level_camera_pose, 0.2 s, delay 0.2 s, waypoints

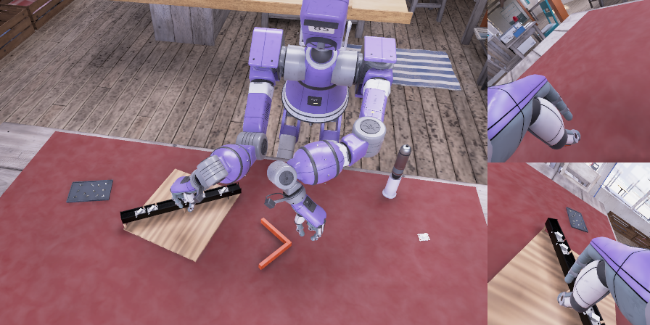R -192 987 810, 0 100 0, -90 0 43, 9, tips 15 30 124, 15 64 125, 6 44 74, -10 40 66. L 187 986 698, 0 100 0, -88 0 47, 9, tips 15 -29 125, 15 -64 126, 6 -43 74, -10 -40 66. Base. Camera 1082, 0 70 72, 100 1 0
R452747452500600500410500543009t500500500i500500500m500500500r500500500 L547746425500600500412500547009t500500500i500500500m500500500r500500500 B500500500

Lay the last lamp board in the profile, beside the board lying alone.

R452747452500600500410500543010i499499500m500499500 L559745420500600499435501576010
